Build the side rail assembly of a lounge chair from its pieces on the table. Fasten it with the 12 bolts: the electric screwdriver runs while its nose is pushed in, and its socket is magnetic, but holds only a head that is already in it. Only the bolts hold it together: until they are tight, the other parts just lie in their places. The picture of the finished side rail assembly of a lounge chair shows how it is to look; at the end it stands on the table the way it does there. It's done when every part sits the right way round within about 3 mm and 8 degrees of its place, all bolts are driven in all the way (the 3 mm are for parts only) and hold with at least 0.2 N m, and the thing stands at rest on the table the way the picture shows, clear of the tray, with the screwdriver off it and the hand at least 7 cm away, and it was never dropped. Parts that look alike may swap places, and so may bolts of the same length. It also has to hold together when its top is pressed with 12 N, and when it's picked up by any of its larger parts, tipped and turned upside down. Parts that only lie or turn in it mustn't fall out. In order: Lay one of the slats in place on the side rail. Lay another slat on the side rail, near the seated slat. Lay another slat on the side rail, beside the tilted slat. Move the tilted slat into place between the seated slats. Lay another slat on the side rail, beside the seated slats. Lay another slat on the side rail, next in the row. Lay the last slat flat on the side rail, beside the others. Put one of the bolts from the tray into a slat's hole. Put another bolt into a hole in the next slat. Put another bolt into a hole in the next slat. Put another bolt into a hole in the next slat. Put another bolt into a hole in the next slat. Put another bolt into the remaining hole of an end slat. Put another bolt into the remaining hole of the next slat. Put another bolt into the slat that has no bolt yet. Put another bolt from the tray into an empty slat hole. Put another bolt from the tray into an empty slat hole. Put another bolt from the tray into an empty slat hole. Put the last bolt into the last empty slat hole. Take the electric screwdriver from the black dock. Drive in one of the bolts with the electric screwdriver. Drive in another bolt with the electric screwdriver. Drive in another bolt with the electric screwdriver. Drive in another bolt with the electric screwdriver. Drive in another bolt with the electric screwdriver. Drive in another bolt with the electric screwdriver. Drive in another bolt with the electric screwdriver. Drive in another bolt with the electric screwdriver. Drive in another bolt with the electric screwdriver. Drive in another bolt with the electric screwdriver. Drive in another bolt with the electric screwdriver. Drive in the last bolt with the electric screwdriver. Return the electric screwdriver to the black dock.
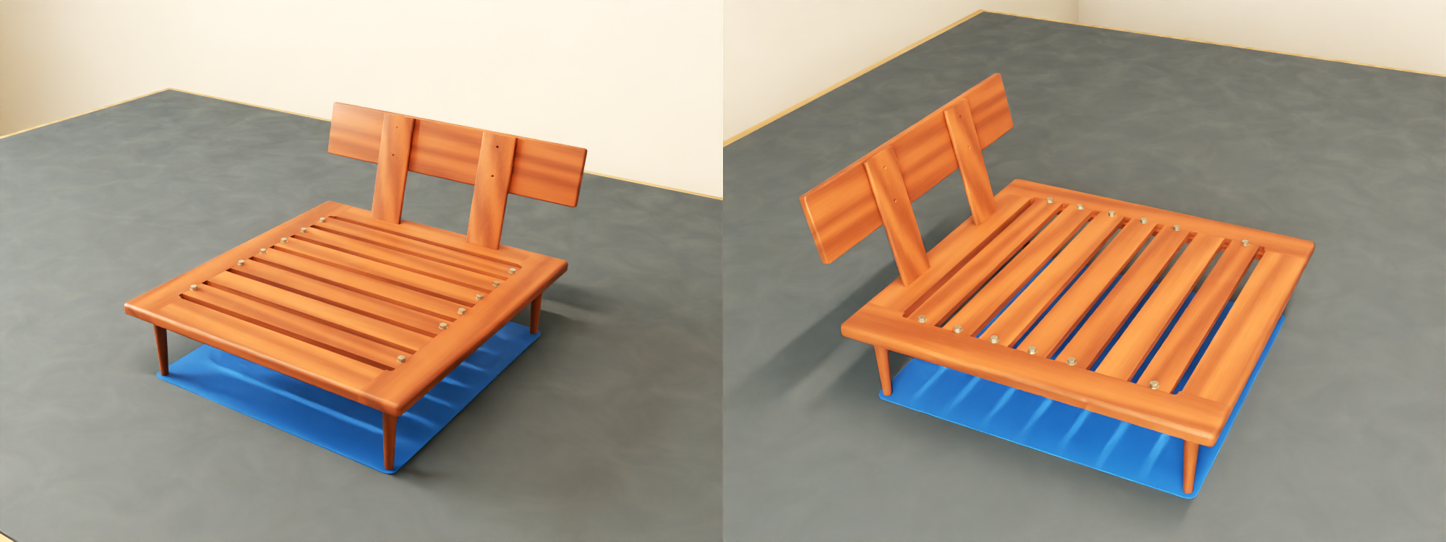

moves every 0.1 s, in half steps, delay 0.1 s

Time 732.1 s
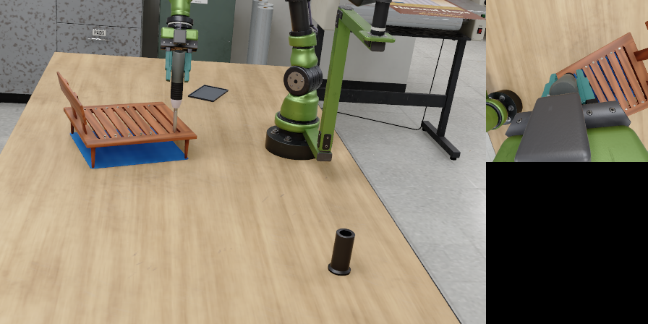C523 R474627673505589456401500489036e544553717

hold
hold
hold
hold
hold
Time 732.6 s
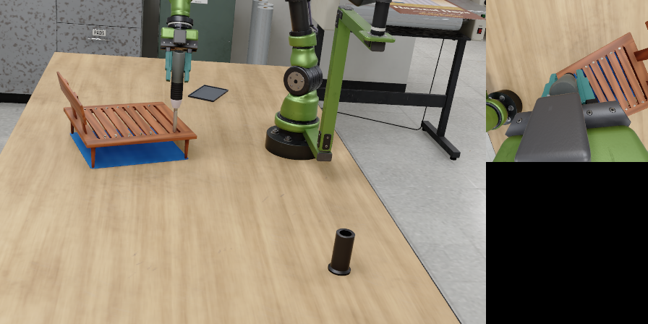C523 R474627673505590456401500489036e544553717

hold
hold
R501508502
hold
R501508502
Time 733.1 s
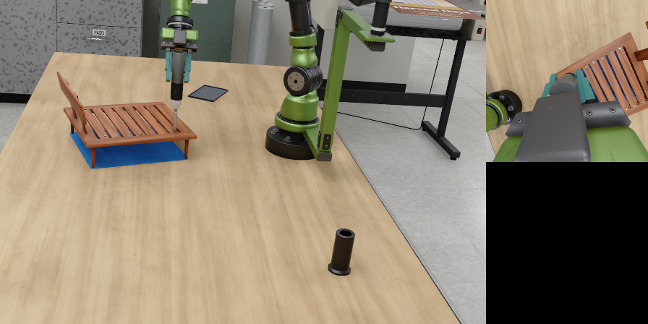C523 R474628673505589455401499489036e544553717

hold
hold
hold
R500508500
hold
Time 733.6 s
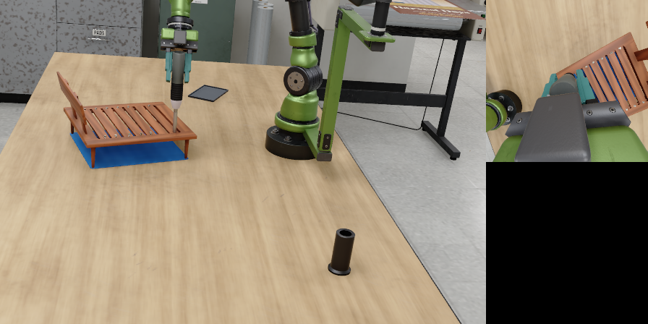C523 R474628673505589455401500489036e543553717

hold
R501508502
hold
R502508499
hold
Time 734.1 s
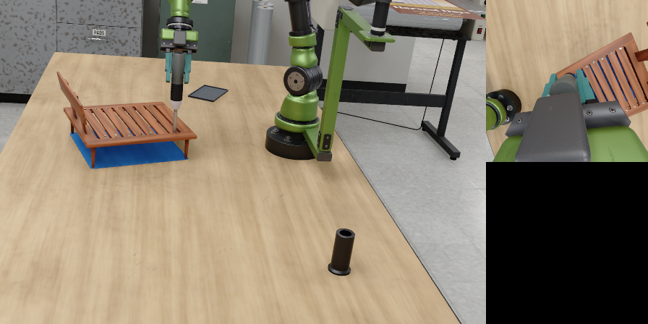C523 R474628673505589455401500489036e543553717

hold
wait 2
R500508500
hold
R501508502
hold
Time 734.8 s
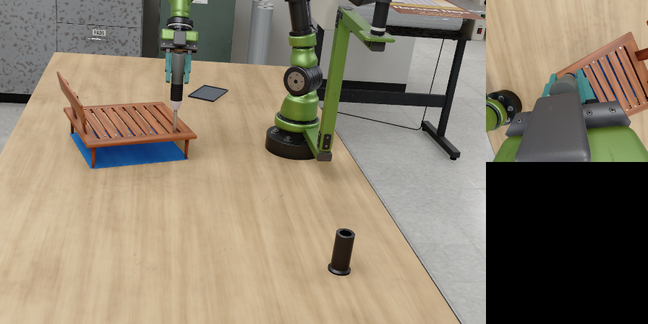C523 R474628673505589456401500489036e543553717

hold
hold
hold
hold
hold
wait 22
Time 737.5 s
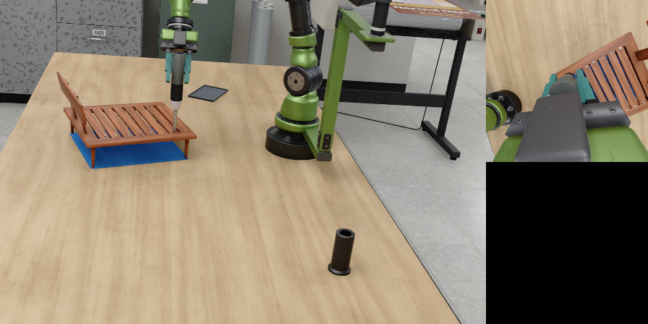C523 R474628673505589455401500489036e543553717

hold
hold
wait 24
R500498500
R500482500
R496474497
